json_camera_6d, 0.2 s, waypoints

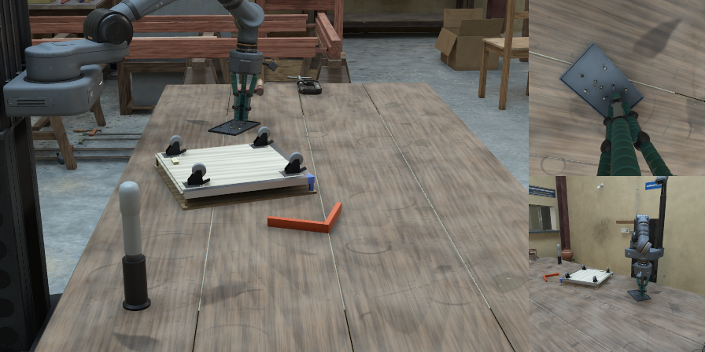R -71 -183 2415, -9 96 28, -86 -22 46, 15. Base. Camera 649, -1 -94 -33
{"arm": {"position": [-0.071, -0.183, 2.415], "rotation": [-0.501, 0.199, -0.842, -0.860, -0.217, 0.461], "gripper": 0.015}, "base": [0.000, 0.000, 0.000]}

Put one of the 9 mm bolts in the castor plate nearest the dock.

{"arm": {"position": [-0.070, -0.177, 2.414], "rotation": [-0.492, 0.199, -0.848, -0.866, -0.215, 0.452], "gripper": 0.015}, "base": [0.000, 0.000, 0.000]}
